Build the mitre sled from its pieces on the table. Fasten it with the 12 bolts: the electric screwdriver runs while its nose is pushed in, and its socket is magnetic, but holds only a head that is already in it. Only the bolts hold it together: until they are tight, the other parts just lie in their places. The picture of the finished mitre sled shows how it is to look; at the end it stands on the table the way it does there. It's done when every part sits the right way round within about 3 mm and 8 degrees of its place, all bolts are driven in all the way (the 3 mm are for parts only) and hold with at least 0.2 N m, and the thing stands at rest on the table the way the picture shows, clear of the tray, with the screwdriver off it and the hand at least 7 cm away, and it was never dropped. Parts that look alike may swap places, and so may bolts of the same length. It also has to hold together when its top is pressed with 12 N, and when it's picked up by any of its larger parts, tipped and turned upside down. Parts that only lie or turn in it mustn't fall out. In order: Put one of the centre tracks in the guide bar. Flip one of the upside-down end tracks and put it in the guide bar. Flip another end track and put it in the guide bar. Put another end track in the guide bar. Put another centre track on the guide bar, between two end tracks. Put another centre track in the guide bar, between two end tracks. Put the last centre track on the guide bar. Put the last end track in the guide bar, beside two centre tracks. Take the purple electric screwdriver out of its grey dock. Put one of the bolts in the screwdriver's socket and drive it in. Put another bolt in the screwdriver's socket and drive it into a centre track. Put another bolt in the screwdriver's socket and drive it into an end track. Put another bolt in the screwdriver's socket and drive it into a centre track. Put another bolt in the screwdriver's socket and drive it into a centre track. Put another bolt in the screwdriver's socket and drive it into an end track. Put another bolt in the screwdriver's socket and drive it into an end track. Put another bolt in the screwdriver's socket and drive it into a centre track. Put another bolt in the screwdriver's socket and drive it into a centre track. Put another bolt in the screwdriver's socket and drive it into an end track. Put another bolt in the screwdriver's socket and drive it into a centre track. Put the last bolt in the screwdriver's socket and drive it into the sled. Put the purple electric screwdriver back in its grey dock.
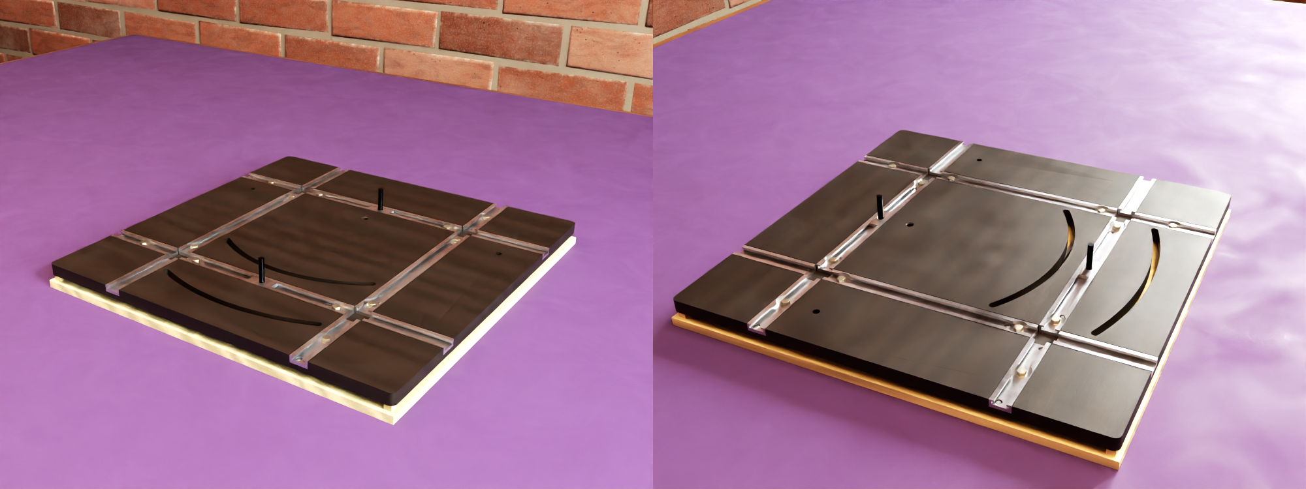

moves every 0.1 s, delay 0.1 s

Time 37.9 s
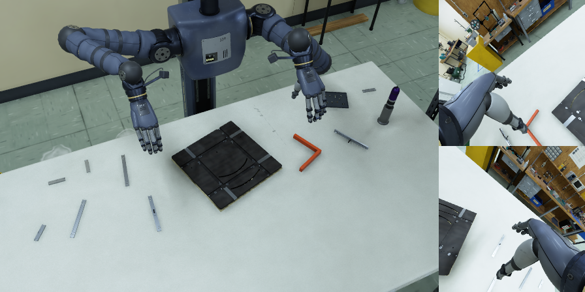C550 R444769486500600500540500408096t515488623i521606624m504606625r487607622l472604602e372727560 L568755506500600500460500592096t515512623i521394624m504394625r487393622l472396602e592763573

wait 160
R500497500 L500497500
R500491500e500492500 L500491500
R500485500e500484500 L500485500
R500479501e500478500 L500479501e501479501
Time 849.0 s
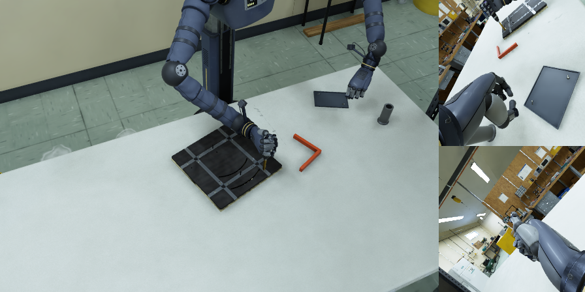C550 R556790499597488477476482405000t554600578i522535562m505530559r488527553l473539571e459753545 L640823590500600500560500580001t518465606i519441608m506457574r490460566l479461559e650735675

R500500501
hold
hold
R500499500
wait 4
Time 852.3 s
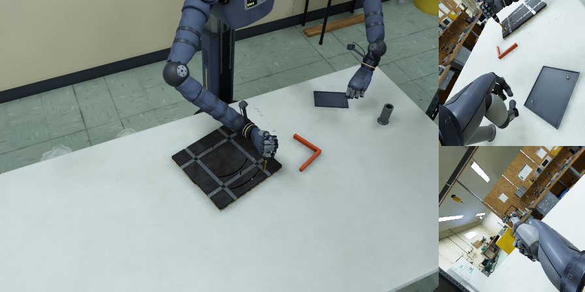C550 R557792499597489477476481405000t554600578i522535562m506530559r489527553l473539571e460754546 L640823590500600500560500580001t518465606i519441608m506457574r490460566l479461559e650735675

hold
R499505500
hold
hold
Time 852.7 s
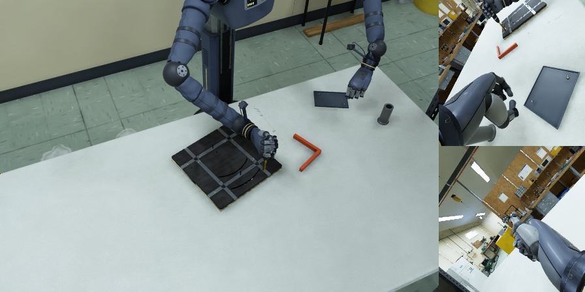C550 R557792499597489477476481405000t554600578i522535562m506530559r489527553l473539571e460754546 L640823590500600500560500580001t518465606i519441608m506457574r490460566l479461559e650735675

R500505501
hold
hold
hold
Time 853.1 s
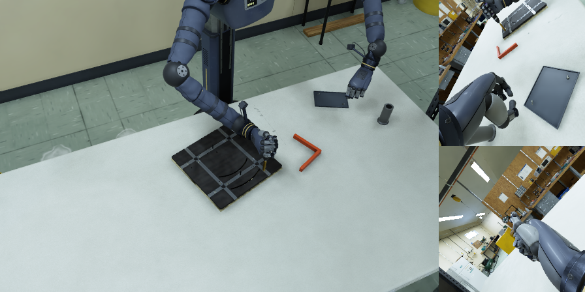C550 R557792499597489477476481405000t554600578i522535562m506530559r489527553l473539571e461754546 L640823590500600500560500580001t518465606i519441608m506457574r490460566l479461559e650735675

hold
hold
hold
hold
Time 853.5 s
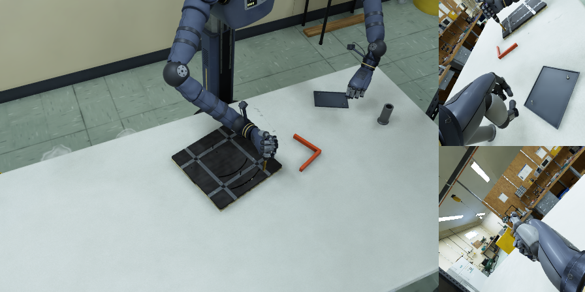C550 R557792499597489477476481405000t554600578i522535562m506530559r489527553l473539571e461754546 L640823590500600500560500580001t518465606i519441608m506457574r490460566l479461559e650735675

hold
hold
hold
hold
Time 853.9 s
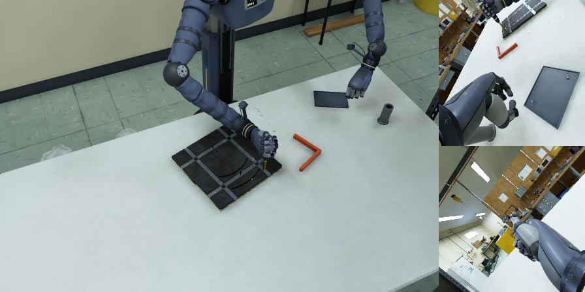C550 R557792499597489477476481405000t554600578i522535562m506530559r489527553l473539571e461754546 L640823590500600500560500580001t518465606i519441608m506457574r490460566l479461559e650735675

hold
hold
hold
hold
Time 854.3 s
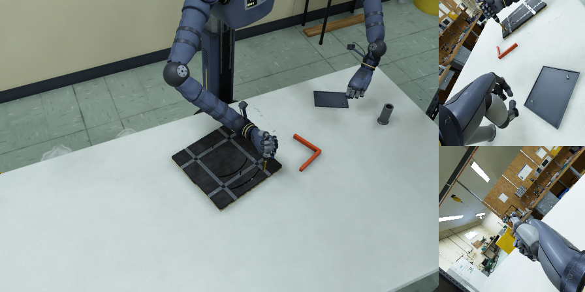C550 R557792499597489477476481405000t554600578i522535562m506530559r489527553l473539571e461754546 L640823590500600500560500580001t518465606i519441608m506457574r490460566l479461559e650735675

R500505500
hold
R500505501
hold
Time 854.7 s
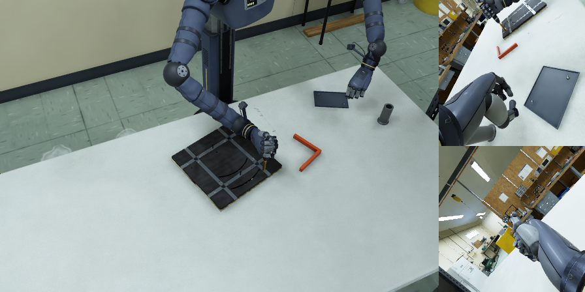C550 R557792499597489478476481405000t554600578i522535562m506530559r489527553l473539571e461754546 L640823590500600500560500580001t518465606i519441608m506457574r490460566l479461559e650735675

R500505501
hold
R500505501
hold
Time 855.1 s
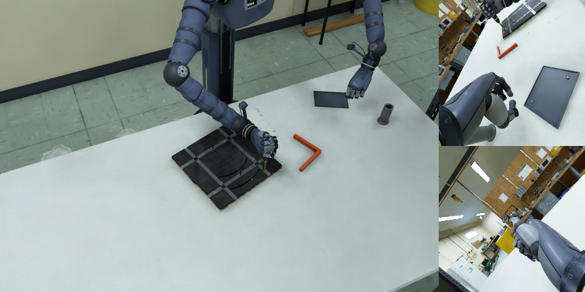C550 R557793499597489477476481405000t554600578i522535562m506530559r489527553l473539571e461754546 L640823590500600500560500580001t518465606i519441608m506457574r490460566l479461559e650735675

hold
R500506501
hold
R500505501
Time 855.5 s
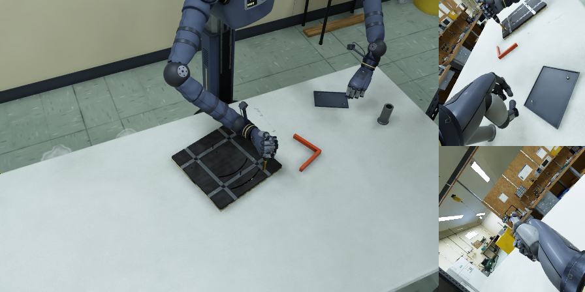C550 R557793499597489477476481405000t554600578i522535562m506530559r489527553l473539571e461754546 L640823590500600500560500580001t518465606i519441608m506457574r490460566l479461559e650735675

hold
hold
hold
hold
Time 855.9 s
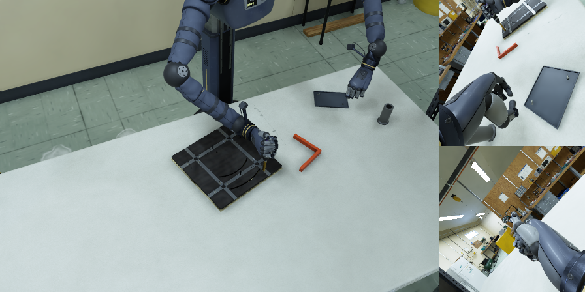C550 R557793499597490477476481405000t554600578i522535562m506530559r489527553l473539571e461754546 L640823590500600500560500580001t518465606i519441608m506457574r490460566l479461559e650735675

hold
hold
hold
hold
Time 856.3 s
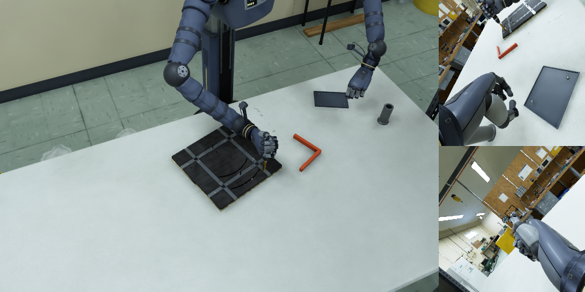C550 R557793499597490477476481405000t554600578i522535562m506530559r489527553l473539571e461754546 L640823590500600500560500580001t518465606i519441608m506457574r490460566l479461559e650735675

hold
hold
hold
hold
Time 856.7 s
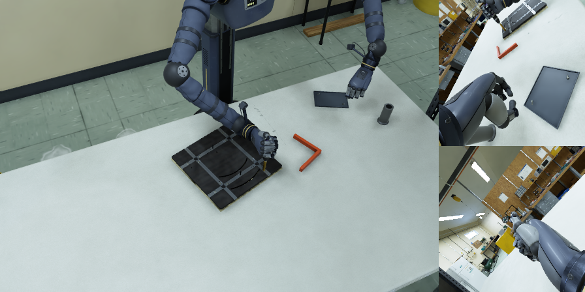C550 R557793499597490477476481405000t554600578i522535562m506530559r489527553l473539571e461754546 L640823590500600500560500580001t518465606i519441608m506457574r490460566l479461559e650735675

hold
hold
hold
hold
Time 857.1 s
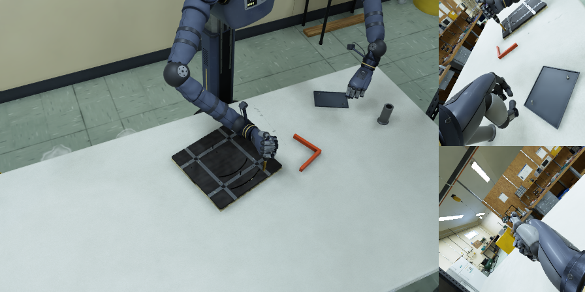C550 R557793499597490477476481405000t554600578i522535562m506530559r489527553l473539571e461754546 L640823590500600500560500580001t518465606i519441608m506457574r490460566l479461559e650735675

hold
hold
hold
hold
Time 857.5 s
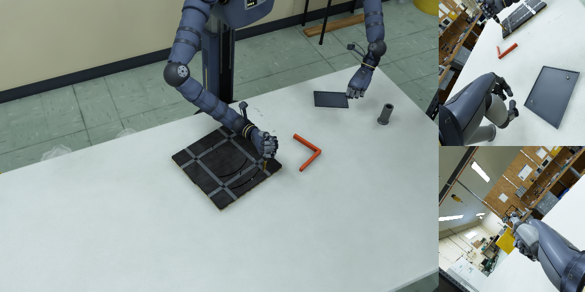C550 R557793499597490477476481405000t554600578i522535562m506530559r489527553l473539571e461754546 L640823590500600500560500580001t518465606i519441608m506457574r490460566l479461559e650735675

hold
hold
hold
hold
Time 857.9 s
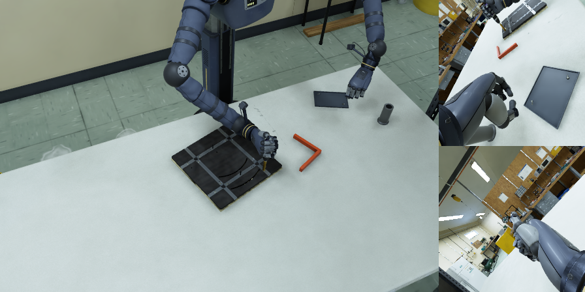C550 R557793499597490477476481405000t554600578i522535562m506530559r489527553l473539571e461754546 L640823590500600500560500580001t518465606i519441608m506457574r490460566l479461559e650735675

hold
hold
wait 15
R500504501 L500501499500502500500t500499500
R499502501 L500501500500504500500
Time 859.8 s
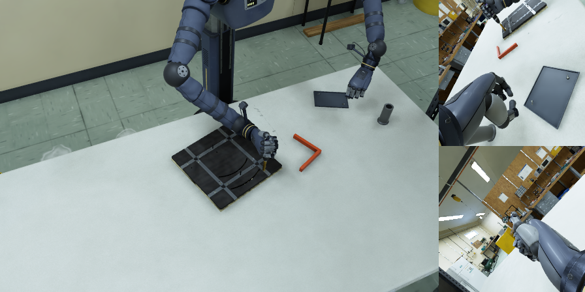C550 R557793499597490477476481405000t554600578i522535562m506530559r489527553l473539571e461754546 L640823590500600500561500580001t518465606i519441608m506457574r490460566l479461559e650736675

R499498501 L499502500500508500500
R500494501 L498502500500513500500
R501488502 L497504500500516500500
R502478505500499499500 L497504500500518499500
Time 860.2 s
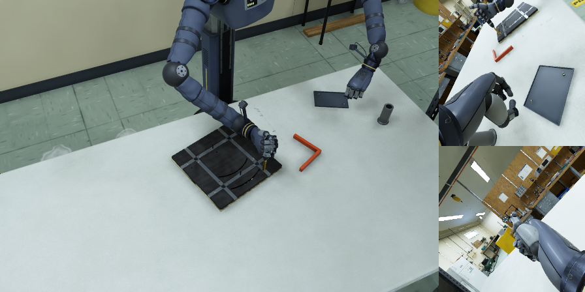C550 R557791499597489477476481405000t554600578i522535562m505530559r488527553l473539571e459753546 L639824590500600500572500570000t518464606i519441608m506457574r490460566l479461559e649738673

R505477515500496500500e492487497 L497503502500519499500
R510481528500492500500 L496503501500519500500
R513487537500489500500 L497503501500518500500
R515490542500487500500 L498504501500518499500
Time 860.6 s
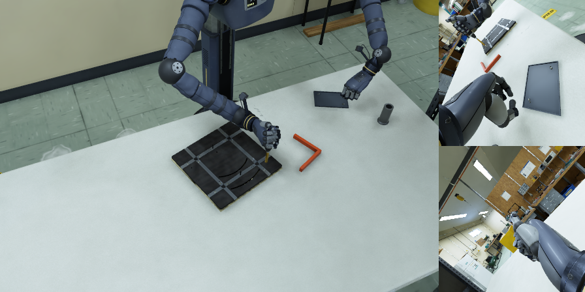C550 R560782508598488485483482403000t554600578i522535562m505530559r488527553l473539571e456749545 L638825591501600500588500547000t518464606i519441608m506457574r490460566l479461559e647741666

R516491545500486500500e499497499 L498504501500518499500
R516492548500485500500 L497503500500518499500
R516492548499485500500 L497503501500518500500
R515492547499486500500 L497504501500518500500
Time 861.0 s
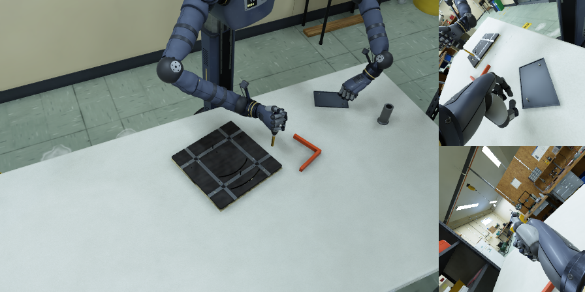C550 R567779528599488506503482402000t554600578i522535562m505530559r488527553l473539571e456749545 L637827591502600499598499521000t518464606i519441608m506457574r490460566l479461559e644743660

R515492547500486500500e506499498 L498504501501519499500
R515493547500486500500 L498504501501519499500
R515493546500486500500 L498504501500519499500
R514493545500486500500 L497504501500519499500
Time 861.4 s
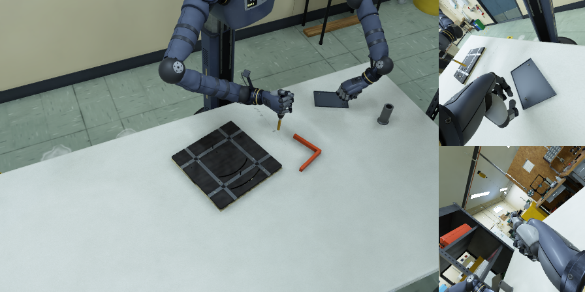C550 R574776549596487526523482404000t554600578i522535562m505530559r488527553l473539571e459749544 L636829591502600499600498493000t518464606i519441608m506457574r490460566l479461559e639745652

R511493537499488500500 L497503501500518499500
R507495526499492501500e507498497 L498503501500518499500
R504496514500495501500 L498504501500518499500
R502498505 L497504501500518499500
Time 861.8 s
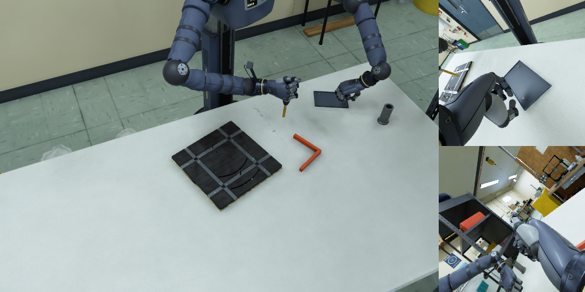C550 R578773564591487540537481409000t554600578i522535562m505530559r488527553l473539571e462750543 L635830591503600498594497466000t518464606i519441608m506457574r490460566l479461559e635746646

L497504501500518499500
L497504501500518500500
L498504501501518499500
L497503501501519499500
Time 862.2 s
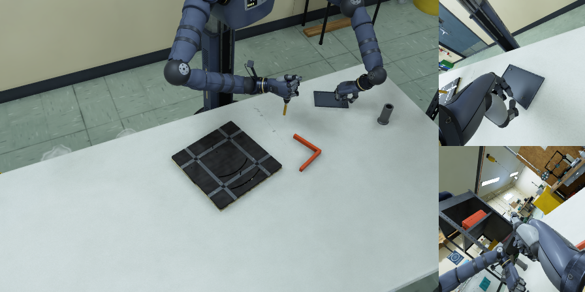C550 R578773565590487541538482409000t554600578i522535562m505530559r488527553l473539571e462750543 L634832592502600497581496441000t518464606i519441608m506457574r490460566l479461559e631747641

R500499500499500501500 L497503501500519499500
L498504501500518499500
L498505501500517500500
L498507501500514500500
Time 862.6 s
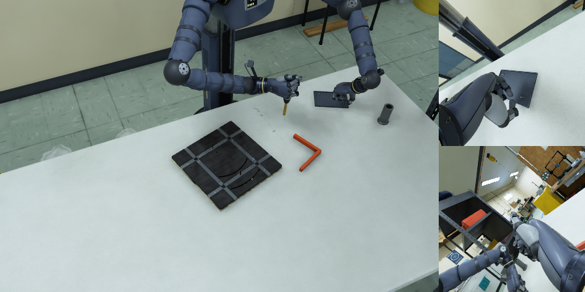C550 R578773565590488541538481410000t554600578i522535562m505530559r488527553l473539571e462749543 L633834592503600496562496421000t518464606i519441608m506457574r490460566l479461559e628747637

L498508500500510499500
L499508500
L500505501500501500500
L500502501
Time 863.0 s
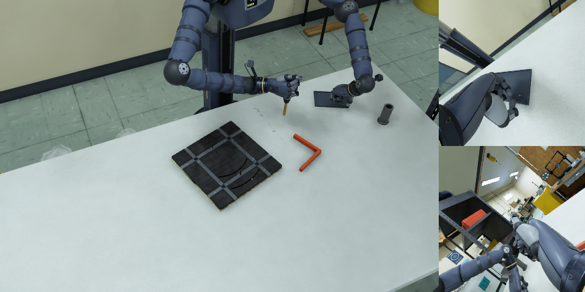C550 R578773565590488541538481410000t554600578i522535562m505530559r488527553l473539571e462749543 L632837592503600496552495414000t518464606i519441608m506457574r490460566l479461559e626749636

hold
hold
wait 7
L500500501
L502501503
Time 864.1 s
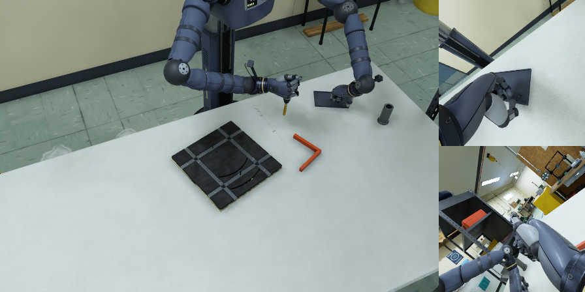C550 R578773565590488541538481410000t554600578i522535562m505530559r488527553l473539571e462749543 L632837592503600496552495414000t518464606i519441608m506457574r490460566l479461559e626749636

L504503505
L506505507
L507507508
L506507506
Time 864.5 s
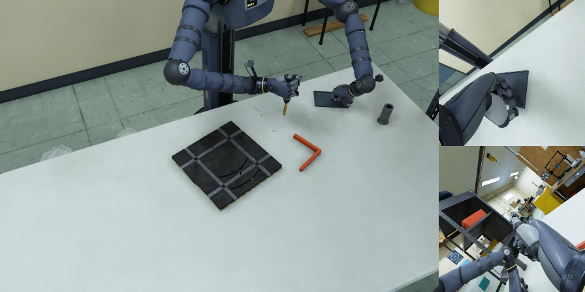C550 R578773565590488541538481410000t554600578i522535562m505530559r488527553l473539571e462749543 L634839595502600496552495414000t518464606i519441608m506457574r490460566l479461559e627750637

L503506502
L501504500
R499500500
hold
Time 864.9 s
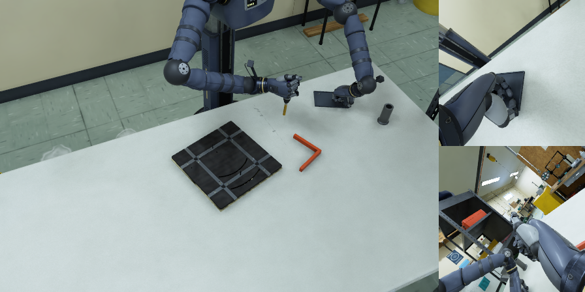C550 R578773565590488541538481410000t554600578i522535562m505530559r488527553l473539571e462749543 L635841595503600496552495414000t518464606i519442608m506457574r490460566l479461559e626751637

Li500502500
Lt500496500i500505500
hold
L500501500i501505500
Lt500497500i501504500
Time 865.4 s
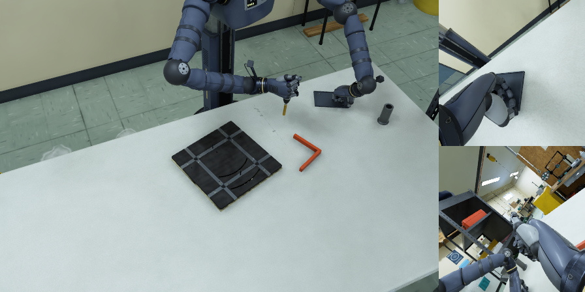C550 R578773565590488541538481410000t554600578i522535562m505530559r488527553l473539571e462749543 L635841595503600496552495414000t518461606i519446608m506457574r490460566l479461559e626751637

Lt499497500i500503500
Lt500500499i499500500
Lt500498497i500502498m500500498r500500498l500500498
Lt501497497i501503498m500500497r500500497
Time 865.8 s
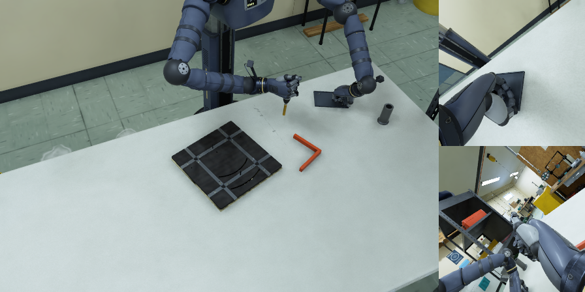C550 R578773565590488541538481410000t554600578i522535562m505530559r488527553l473539571e462749543 L635841595503600496552495414000t517461607i519447608m506457574r490460566l479461559e626751637

Lm500500497l501500497
L500498500t500497499m500500497r500500497
L500492500m500500497r500500497l500500498
L500489500t500498499m500500497l500500498
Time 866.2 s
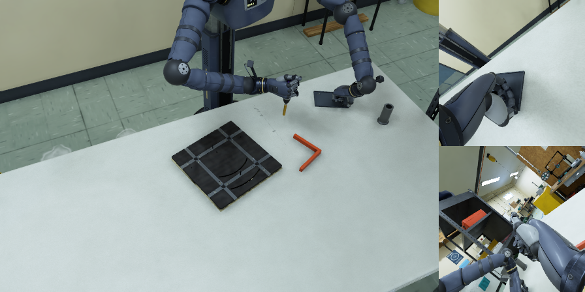C550 R578773565590488541538481410000t554600578i522535562m505530559r488527553l473539571e462749543 L635840595503600496552495414000t518460606i520447607m506457570r490460562l479461556e627750638

Li500502499m500500497r500499498
Ll500499499
hold
hold
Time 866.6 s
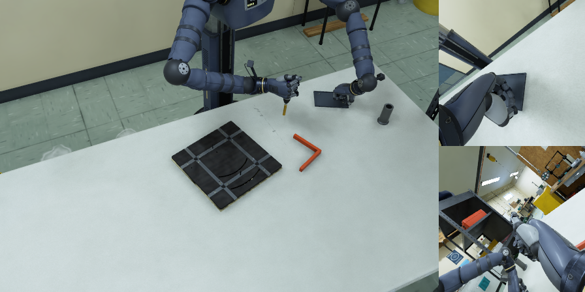C550 R578773565590488541538481410000t554600578i522535562m505530559r488527553l473539571e462749543 L635838595503600496552495414000t518460606i519447608m506457567r490459560l479460554e628749638

Lm500500501
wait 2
Lt500499500
L499498501499499501500
L499497502498497503500
